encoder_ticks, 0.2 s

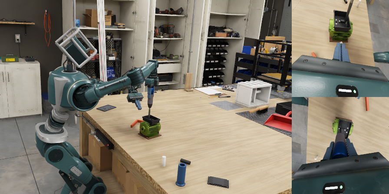R joints 120 33 -107 82 -65 94 -79, 508 -183 284, 0 1 -100, 82 57 0, 35. L joints 68 29 -69 84 -72 57 -49, 518 -24 148, 0 -81 -58, -100 1 0, 2. Torso joints 319. Base. Camera -424 -1723 795, 48 83 -28, 87 -49 6
3414,2428,828,2979,1307,3116,1145,35,2826,2376,1260,3001,1234,2697,1486,2,319,0,0,2048

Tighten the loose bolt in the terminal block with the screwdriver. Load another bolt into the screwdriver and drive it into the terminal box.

3415,2429,829,2981,1307,3117,1144,0,2826,2376,1260,3002,1233,2697,1486,0,319,0,0,2048
